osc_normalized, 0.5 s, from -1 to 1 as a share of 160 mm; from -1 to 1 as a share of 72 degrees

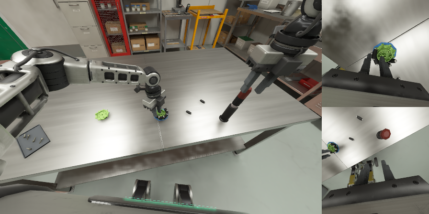R 405 -260 270, 0 0 -100, 0 -100 0, 34. L 449 55 48, -8 -11 -99, 85 -53 -1, 23. Base. Head 5 50. Camera 117 7 495, 64 6 -77, 9 -100 0

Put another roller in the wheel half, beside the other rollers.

[0.000, 0.000, 0.000, 0.000, 0.000, 0.000, 0.37, 0.040, -0.238, 0.123, 0.069, -0.050, 0.000, 0.41, 0.000, 0.000, 0.000, 0.000, 0.000]
